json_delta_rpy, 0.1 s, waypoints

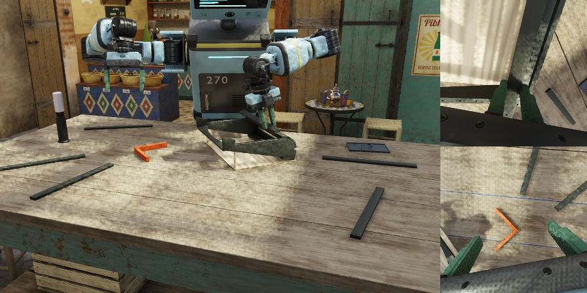R 483 -369 255, 26 0 -96, 0 -100 0, 110. L 521 137 131, -9 24 -97, -35 90 26, 22. Base. Camera 1869 -11 498, -95 -2 -32, -1 100 -1

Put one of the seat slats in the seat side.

{"right": {"position": {"x": -0.2, "y": 0.3, "z": 0.3}, "rotation": {"roll": 0.0, "pitch": 0.3, "yaw": 0.0}}, "left": {"position": {"x": -0.5, "y": -0.9, "z": -6.2}, "rotation": {"roll": -0.4, "pitch": 0.2, "yaw": 0.6}, "grip": 0.00}, "base": {"forward": -0.1, "left": -0.2, "turn_left": 0.0}}
